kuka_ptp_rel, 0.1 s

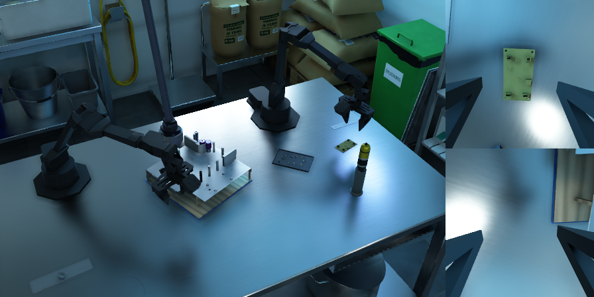R joints 37 35 55 2 90 15, 472 -153 137, -2 3 -100, -37 93 4, 66. L joints -32 3 111 0 66 -109, 358 654 99, 0 1 -100, 97 22 0, 66. Camera 1635 -504 1308, -71 32 -63, 42 91 -1

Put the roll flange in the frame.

R: PTP_REL {A1 -2.79, A2 0.18, A3 -0.10, A4 0.29, A5 1.03, A6 0.39}
